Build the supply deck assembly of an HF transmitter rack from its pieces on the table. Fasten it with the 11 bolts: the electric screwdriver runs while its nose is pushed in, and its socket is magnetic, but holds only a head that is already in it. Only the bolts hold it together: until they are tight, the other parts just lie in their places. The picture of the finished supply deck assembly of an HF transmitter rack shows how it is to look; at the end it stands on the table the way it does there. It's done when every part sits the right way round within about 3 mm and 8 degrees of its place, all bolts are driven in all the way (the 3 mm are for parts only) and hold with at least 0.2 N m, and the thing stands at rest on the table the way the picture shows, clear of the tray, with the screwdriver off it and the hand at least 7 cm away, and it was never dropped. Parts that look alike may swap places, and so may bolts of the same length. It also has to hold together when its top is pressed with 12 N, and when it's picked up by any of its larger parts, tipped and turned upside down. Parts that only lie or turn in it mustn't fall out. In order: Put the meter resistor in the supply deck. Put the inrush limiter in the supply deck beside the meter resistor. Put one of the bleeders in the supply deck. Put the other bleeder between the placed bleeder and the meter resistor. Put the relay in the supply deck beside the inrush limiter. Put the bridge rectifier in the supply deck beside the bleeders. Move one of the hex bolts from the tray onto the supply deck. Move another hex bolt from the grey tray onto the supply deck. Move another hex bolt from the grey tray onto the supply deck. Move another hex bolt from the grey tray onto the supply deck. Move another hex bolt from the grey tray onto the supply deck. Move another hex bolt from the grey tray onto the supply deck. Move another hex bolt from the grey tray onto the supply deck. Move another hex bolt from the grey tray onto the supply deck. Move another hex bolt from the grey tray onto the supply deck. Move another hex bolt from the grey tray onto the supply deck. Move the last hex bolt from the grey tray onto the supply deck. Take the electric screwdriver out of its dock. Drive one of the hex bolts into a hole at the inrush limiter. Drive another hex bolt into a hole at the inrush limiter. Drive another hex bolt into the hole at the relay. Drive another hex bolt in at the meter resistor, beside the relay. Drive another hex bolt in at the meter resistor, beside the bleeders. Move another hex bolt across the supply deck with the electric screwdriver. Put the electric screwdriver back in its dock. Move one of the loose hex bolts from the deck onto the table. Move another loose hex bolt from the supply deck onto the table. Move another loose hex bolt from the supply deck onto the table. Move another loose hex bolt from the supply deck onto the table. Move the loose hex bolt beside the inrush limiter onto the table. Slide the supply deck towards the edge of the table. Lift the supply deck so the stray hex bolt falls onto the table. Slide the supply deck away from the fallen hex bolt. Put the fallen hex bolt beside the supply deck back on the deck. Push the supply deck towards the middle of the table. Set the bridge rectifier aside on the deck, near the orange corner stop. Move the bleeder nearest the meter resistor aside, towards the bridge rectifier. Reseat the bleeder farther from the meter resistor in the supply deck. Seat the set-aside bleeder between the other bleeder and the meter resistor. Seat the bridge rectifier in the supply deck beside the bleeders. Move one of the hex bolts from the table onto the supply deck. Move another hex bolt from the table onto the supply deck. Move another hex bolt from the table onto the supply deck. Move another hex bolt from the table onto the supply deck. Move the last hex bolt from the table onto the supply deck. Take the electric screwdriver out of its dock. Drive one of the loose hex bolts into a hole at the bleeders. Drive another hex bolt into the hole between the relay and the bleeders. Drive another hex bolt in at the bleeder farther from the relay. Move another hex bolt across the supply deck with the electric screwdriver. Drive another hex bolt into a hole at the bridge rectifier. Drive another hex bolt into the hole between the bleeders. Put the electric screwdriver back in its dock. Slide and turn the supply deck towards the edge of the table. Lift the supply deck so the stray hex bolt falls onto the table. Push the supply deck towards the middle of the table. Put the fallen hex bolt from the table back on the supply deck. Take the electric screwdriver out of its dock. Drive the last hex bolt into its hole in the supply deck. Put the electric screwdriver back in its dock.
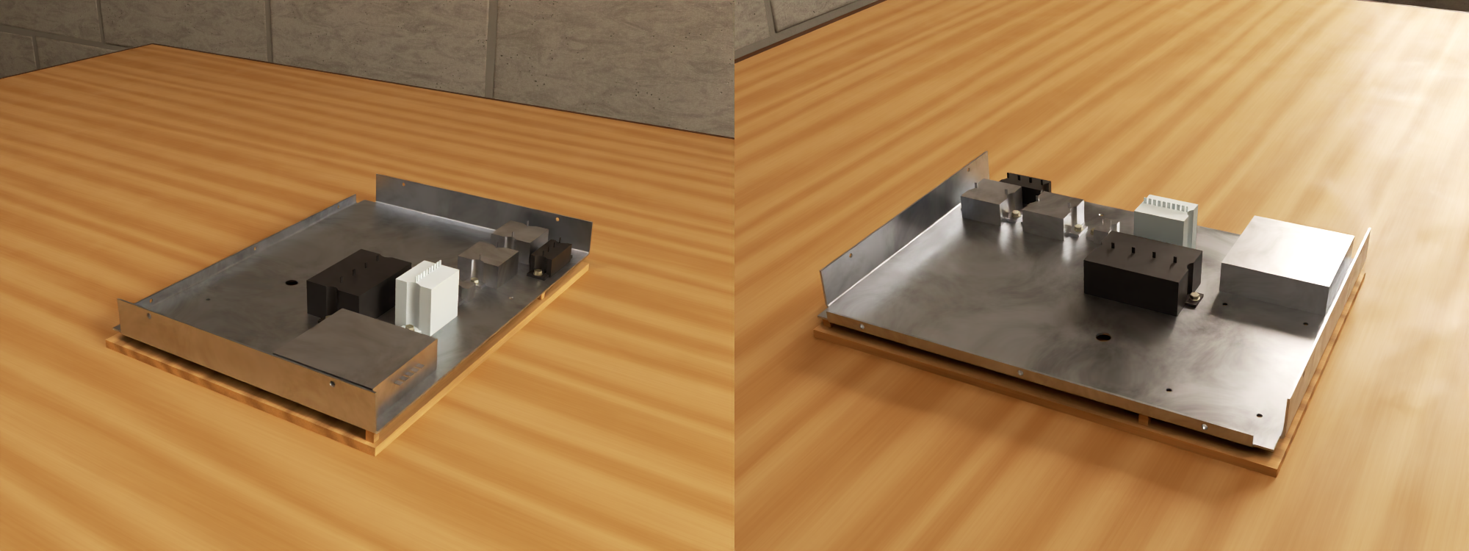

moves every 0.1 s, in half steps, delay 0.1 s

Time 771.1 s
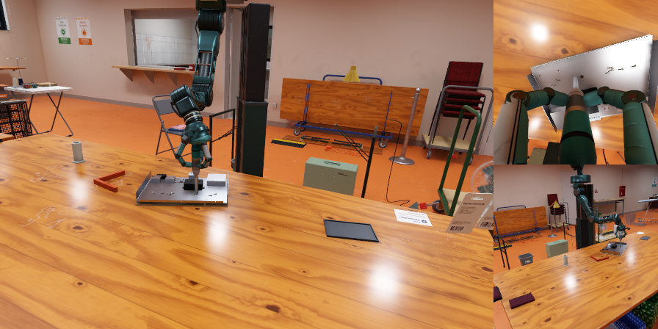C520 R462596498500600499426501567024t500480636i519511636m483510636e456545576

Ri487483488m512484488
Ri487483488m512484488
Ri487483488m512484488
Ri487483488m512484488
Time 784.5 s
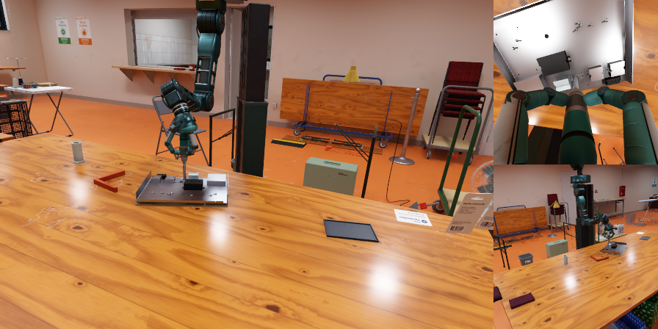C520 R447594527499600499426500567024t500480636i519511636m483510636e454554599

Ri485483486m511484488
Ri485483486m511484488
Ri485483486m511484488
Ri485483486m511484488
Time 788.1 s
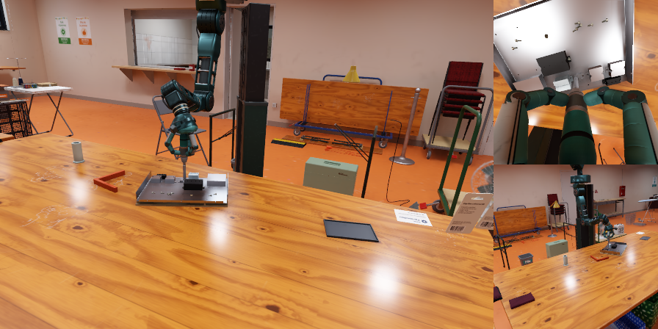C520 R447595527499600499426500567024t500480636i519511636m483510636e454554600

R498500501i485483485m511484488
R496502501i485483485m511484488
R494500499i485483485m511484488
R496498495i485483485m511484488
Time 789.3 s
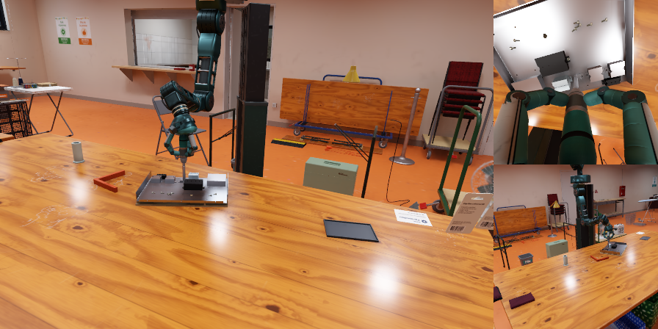C520 R446595527499600499426500567024t500480636i519511636m483510636e454554599

R500504503t500515490i485483485m511484488
R500506503i485483485m511484488
R500508503t500514490i485483485m511484488
R500510503i485483485m511484488
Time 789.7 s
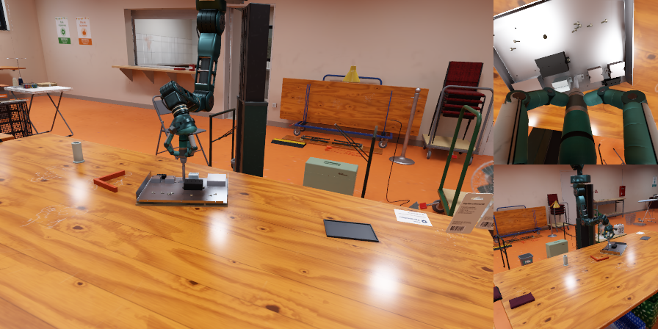C520 R446596527499600499425500567024t500480635i519511636m483510636e454554599

R498508501i485483485m511484488
Ri485483486m511484489
R497508500i485483486m511484489
Ri485483485m511484488
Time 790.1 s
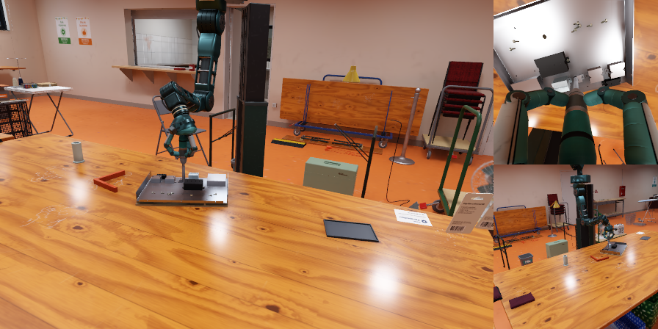C520 R446596527499600499425500567024t500480635i519511636m483510635e454554600

R500508500i485483486m511484489
R503506500i485483486m511484489
R503506503t500514491i485483485m511484489
Ri485483486m511484489
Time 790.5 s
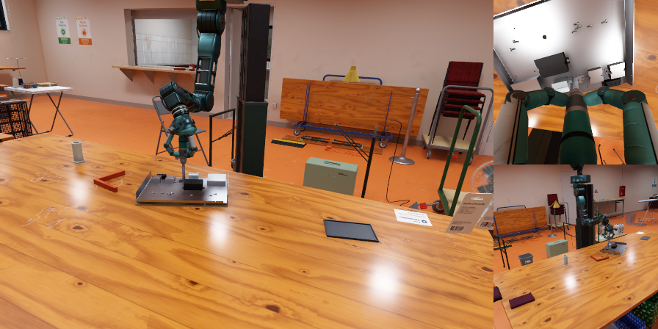C520 R446596526499600499425500567024t500480635i519511636m483510635e454554599

R499510506t500514491i480488485m519489485
R499510506
R498510504
R498510501
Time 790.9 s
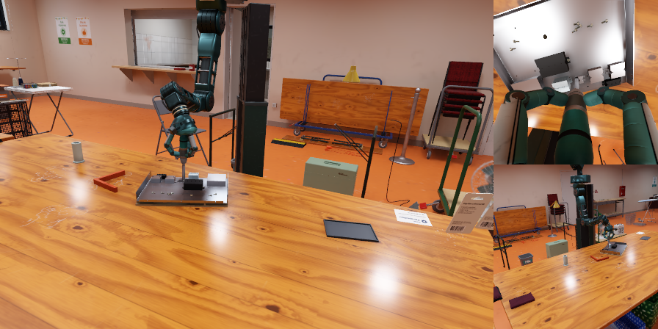C520 R446596527499600498425500567024t500479635i518511635m484509635e454554600

hold
hold
hold
hold
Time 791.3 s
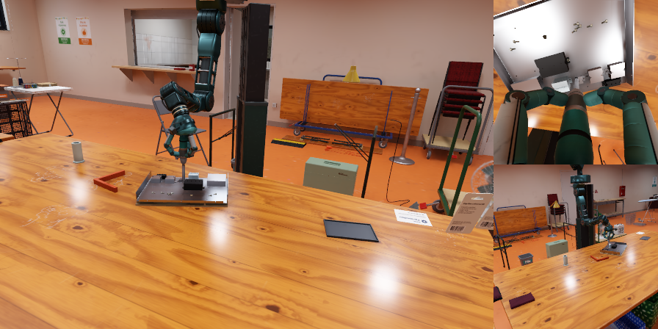C520 R446596526499600498425500567024t500479635i518511635m484509635e454554600

hold
hold
R501508502
R500504500
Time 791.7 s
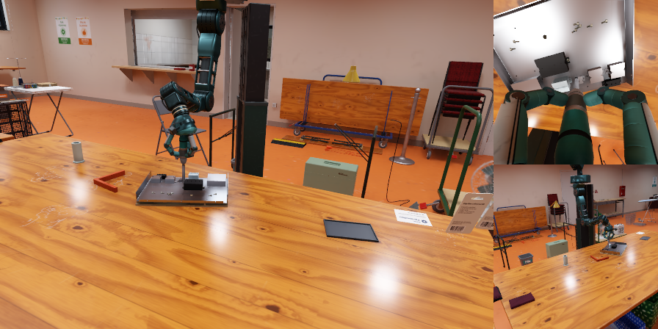C520 R446596526499600498425500567024t500479635i518511635m484509635e454554600

R498502501
R498500501
R500502503
hold
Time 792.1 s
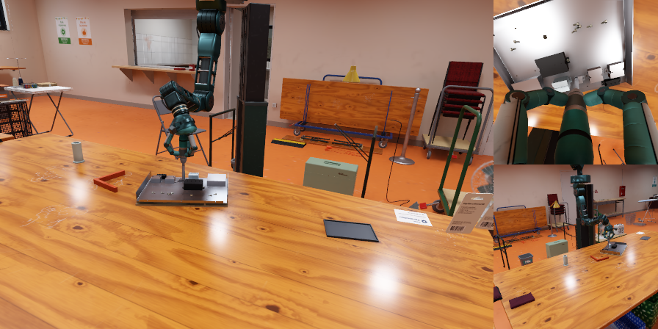C520 R446595526499600499425500567024t500479636i518511636m484509635e454554599

hold
hold
hold
hold
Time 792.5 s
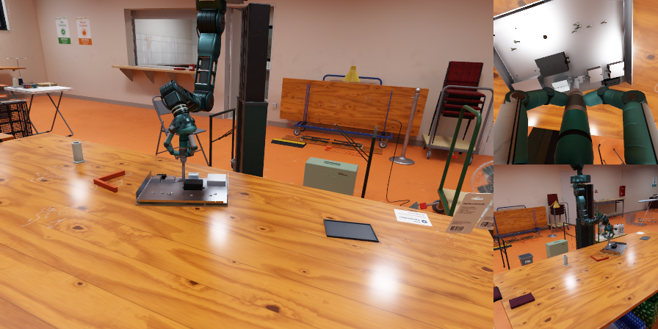C520 R446595526499600499425500567024t500479636i518511636m484509635e454554599

hold
R500506503
R501508502
R501510504
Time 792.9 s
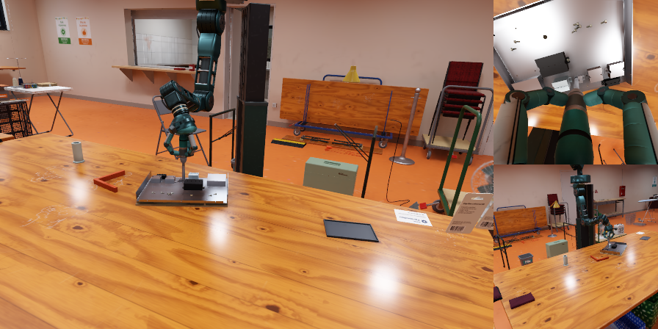C520 R446595526499600499425500567024t500479636i518511636m484509635e454554599

hold
R497510503
R497510500
R497508497
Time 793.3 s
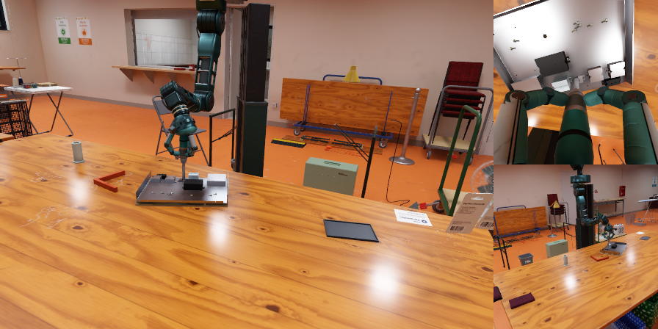C520 R446596527499600499425500567024t500479636i518511636m484509635e454554600

R500508497
R503508497
R504508502
R504510505
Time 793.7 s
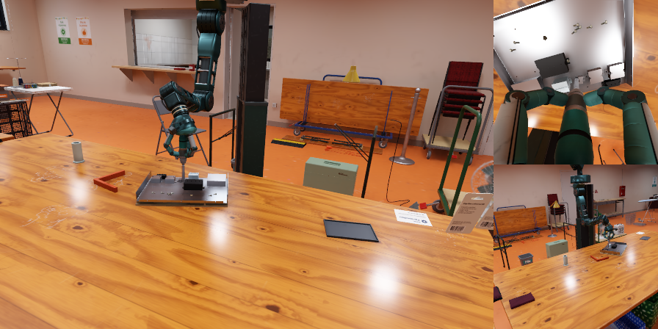C520 R446596526499600499425500567024t500479636i518511636m484509635e453554599

R501510507
R499508506
R498508507
R498508504
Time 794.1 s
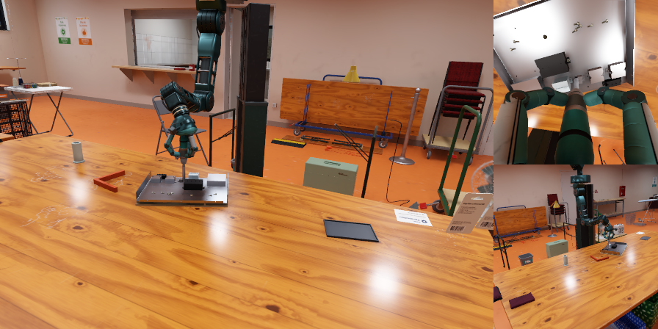C520 R446596526499600498425500567024t500479636i518511636m484509635e454554600

R497508500
hold
hold
R498508501
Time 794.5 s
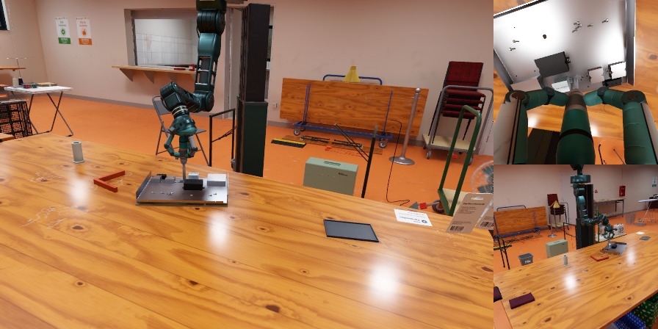C520 R446596526499600499425500567024t500479636i518511636m484509635e454554600

hold
hold
hold
R498504504
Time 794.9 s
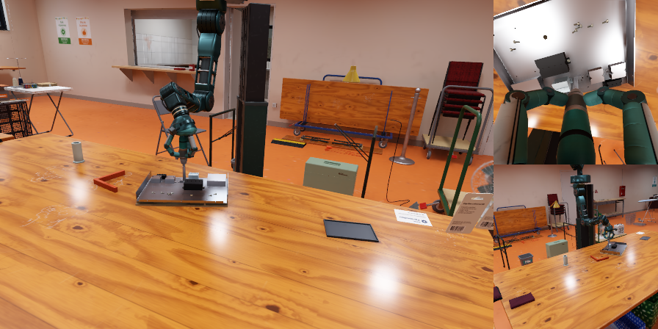C520 R446596526499600498425501567024t500479636i518511636m484509635e454554599

R498502504
R500500503
R500498503
Ri479488484
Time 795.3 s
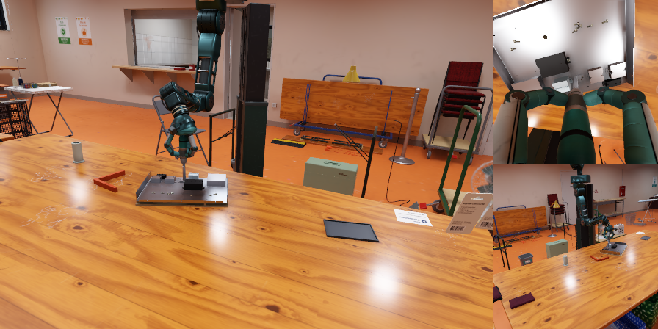C520 R446596526500600498425501567024t500479636i518511636m484509635e454554600

hold
hold
R500500500
hold
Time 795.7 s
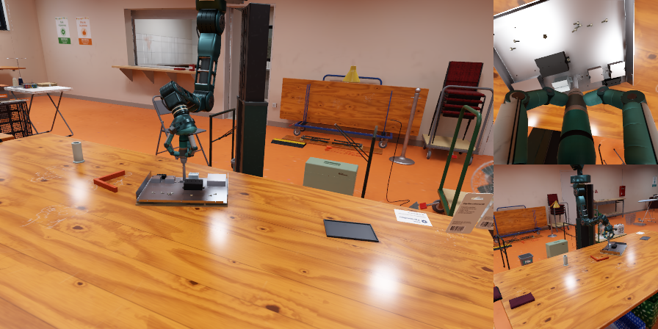C520 R446596527499600499425500567024t500479636i518511636m484509636e454554600

hold
hold
R500498500
R500494500
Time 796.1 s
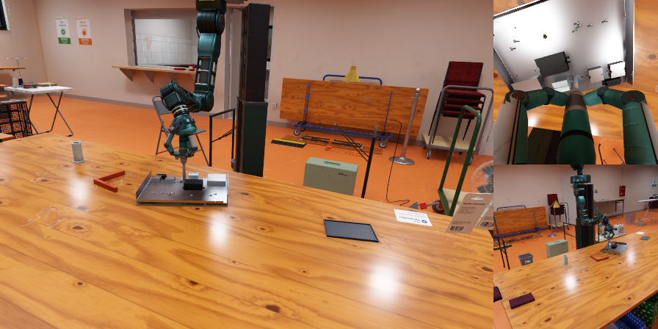C520 R446596527499600499426500567024t500479636i518511636m484509636e454554600

R500488500
R500478500
R501476502i479488483
R503482500
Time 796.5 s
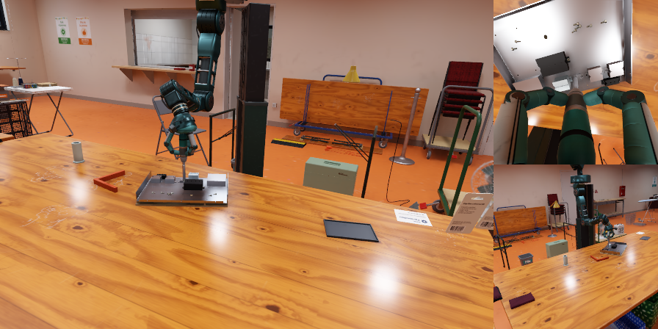C520 R446594527499600499425500567024t500479636i518511636m484509636e453554599

R503488500
hold
hold
hold
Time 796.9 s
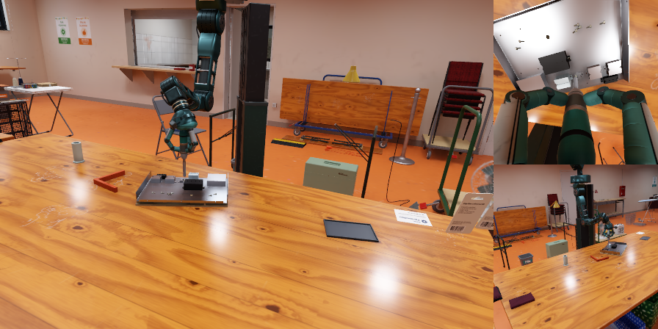C520 R446591527499600499425500567024t500479636i518511636m484509636e453554598

hold
hold
hold
hold
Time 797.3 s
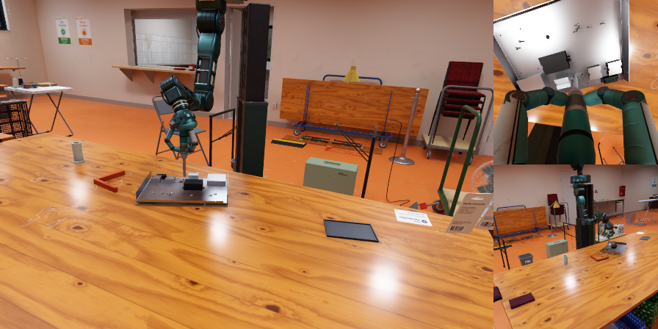C520 R446591527499600499425500567024t500479636i518511636m484509636e453554598

hold
hold
hold
hold
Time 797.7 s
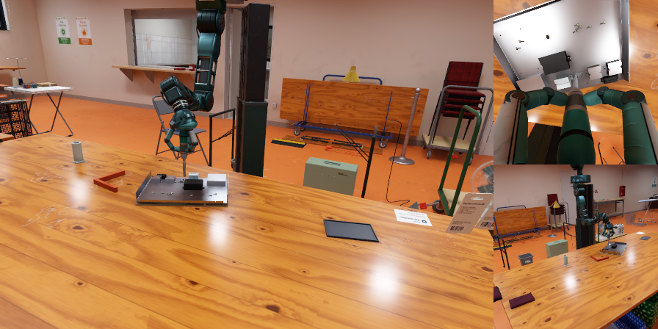C520 R446591527499600499426500567024t500479636i518511636m484509636e453554598

hold
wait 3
R500500500
R500504500m519489484
R500508500
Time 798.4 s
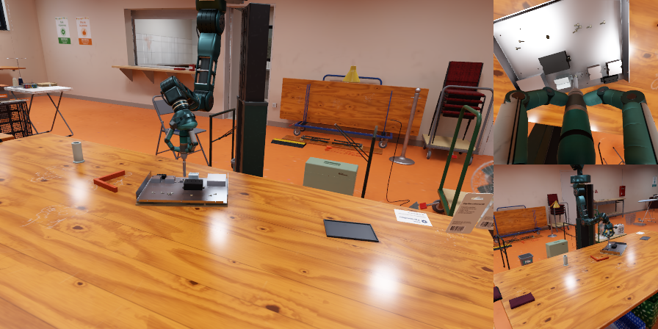C520 R446591527499600499426500567024t500479636i518511636m484509636e453554598

R501510502
R501510502
R500508500
R500504500
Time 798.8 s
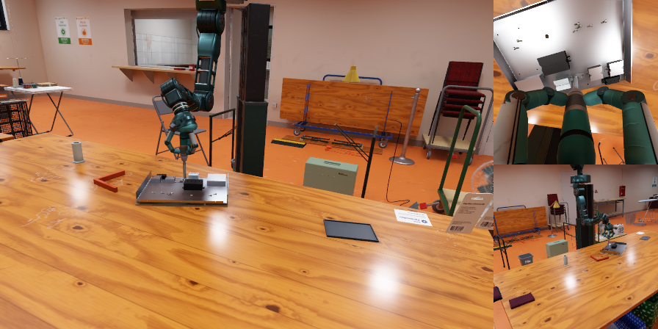C520 R447594527499600499425500567024t500479636i518511636m484509636e454554599

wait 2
Rt500514492
hold
Ri479488482
hold
R500500500
hold
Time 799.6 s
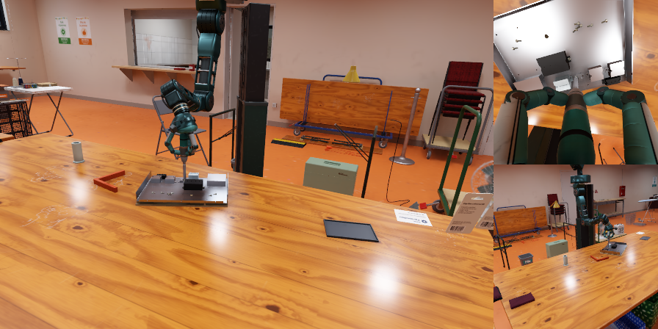C520 R447594527499600499426500567024t500479636i518511636m484509636e454554599

R500502500
hold
hold
hold
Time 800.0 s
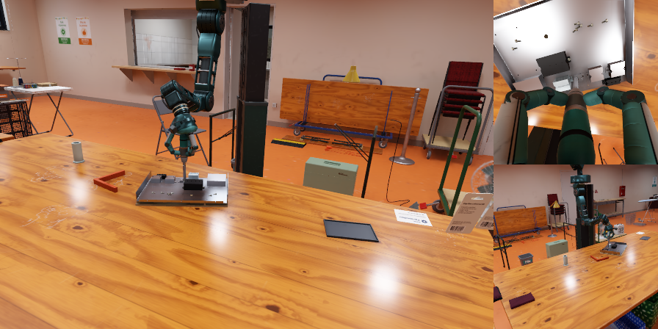C520 R447595527499600499426500567024t500479636i518511636m484509636e454554599

hold
hold
hold
hold
R500500503m519489483
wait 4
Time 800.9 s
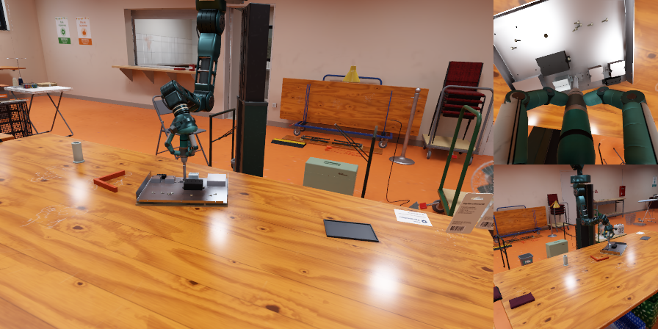C520 R447595527499600499426500567024t500479636i518511636m484509636e454554600

hold
hold
hold
R500500500
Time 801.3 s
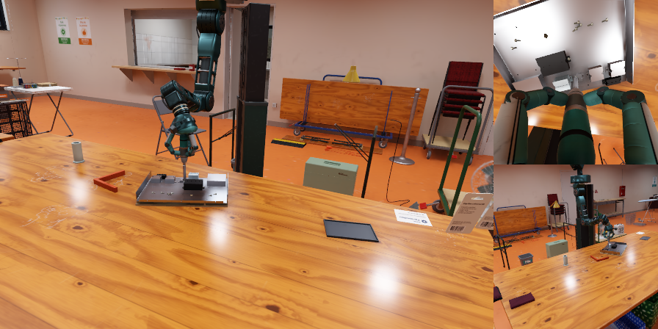C520 R447595527499600499426500567024t500479636i518511636m484509636e454554600

R500502500
hold
hold
Rt500513492
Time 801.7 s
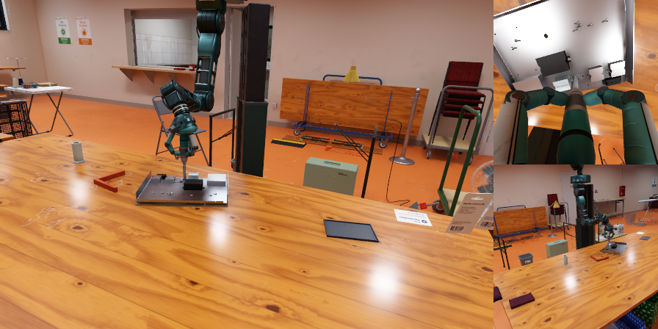C520 R447595527499600499426500567024t500479636i518511636m484509636e454554600

hold
hold
hold
hold
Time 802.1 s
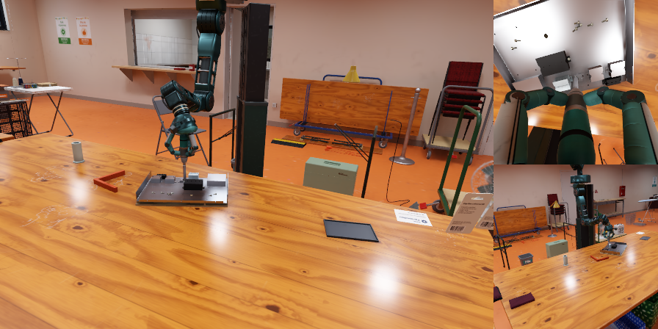C520 R447595527499600499426500567024t500479636i518511636m484509636e454554600

hold
hold
hold
hold
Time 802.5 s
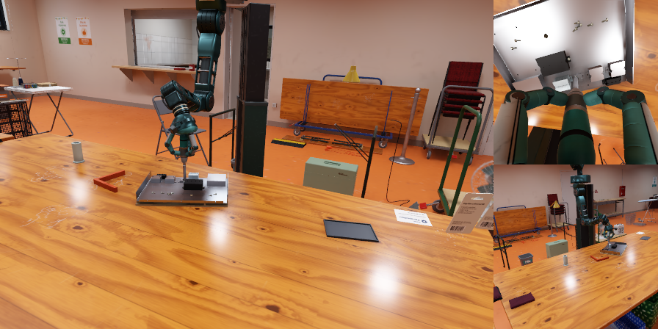C520 R447595527499600499426500567024t500479636i518511636m484509636e454554600

R500500500
R500496500
hold
hold
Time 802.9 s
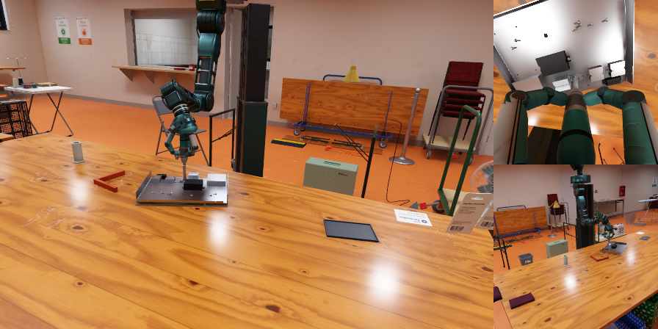C520 R447595527499600499426500567024t500479636i518511636m484509636e454554600

R499500498
R496500501
R493500501
R495500497
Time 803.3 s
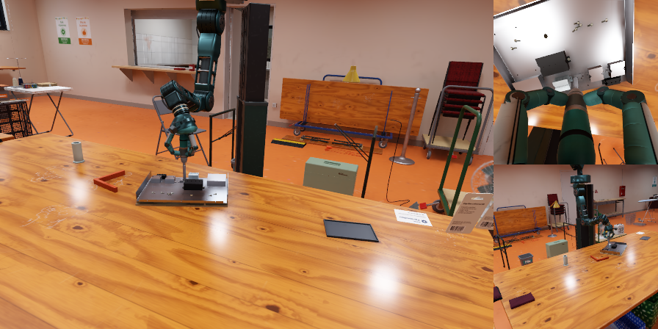C520 R446595527499600499426500567024t500479636i518511636m484509636e454554599

R499500496
R503500500
R504500505
R501502507
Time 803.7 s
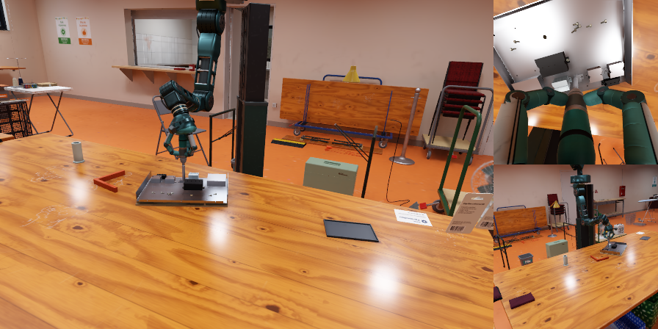C520 R446595526499600499426500567024t500479636i518511636m484509636e453554599

R498502504
R499504498
R499504496
hold
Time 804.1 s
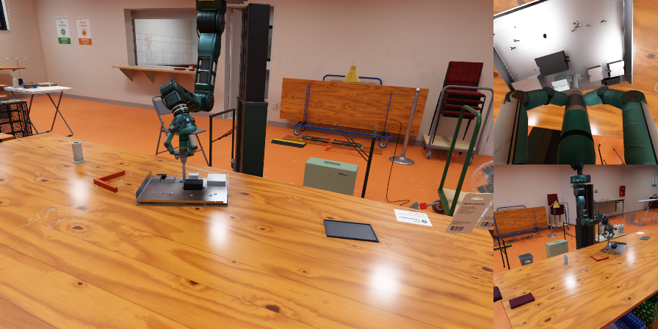C520 R446595527499600499425500567024t500479636i518511636m484509636e454554600

R500506500
R500508500
R498508501
R498508501
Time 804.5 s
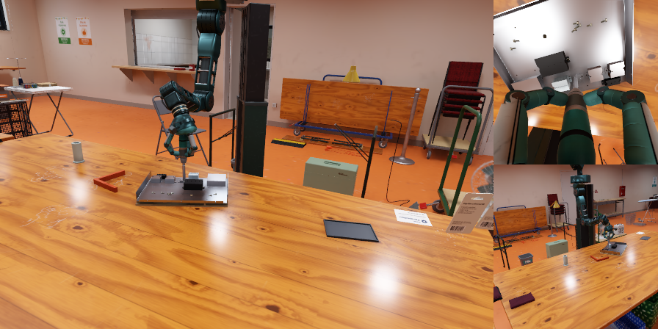C520 R446596527499600499425500567024t500479636i518511636m484509636e454554599

hold
R497508500
R496508498t500513493
R499508498
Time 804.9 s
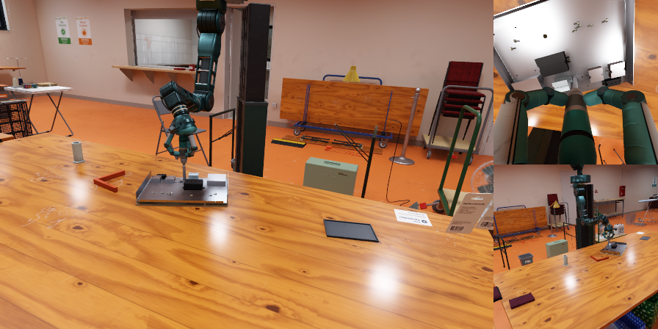C520 R446596527499600498425501567024t500479636i518511636m484509636e454554599

Ri479488482
R501506502
hold
R503506503
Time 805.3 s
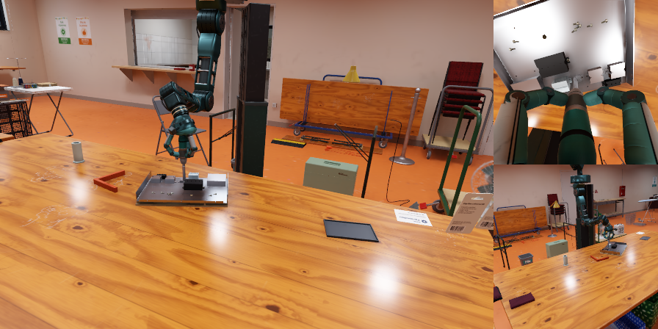C520 R446596526499600499425500567024t500479636i518511636m484509635e454554599

hold
R498506504
hold
R498506501
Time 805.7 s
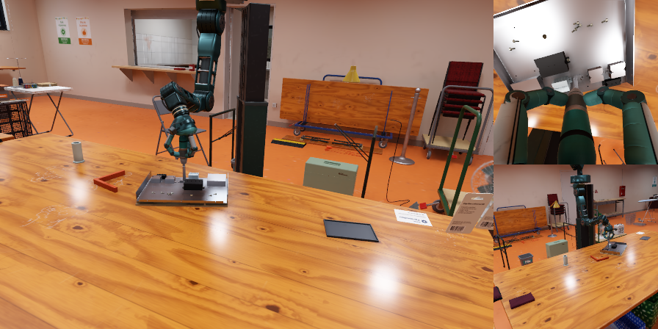C520 R446596527499600499425500567024t500479636i518511636m484509635e454554600

R500506500
hold
R501506502
hold
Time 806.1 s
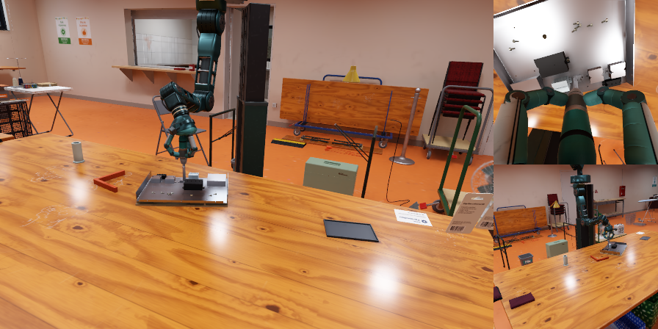C520 R446596527499600499425500567024t500479636i518511636m484509635e454554600

hold
hold
hold
R498502501
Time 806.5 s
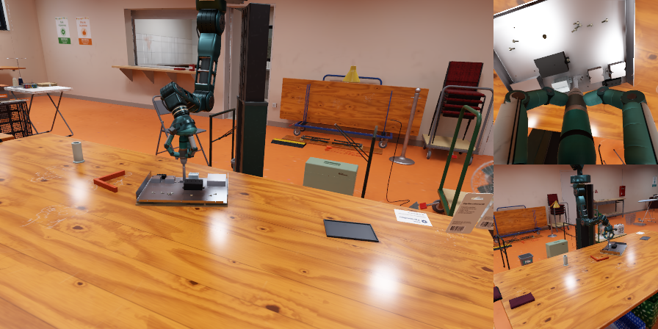C520 R446596527499600499425500567024t500479636i518511636m484509635e454554600

R498500501
R498498501
Ri479488481
hold
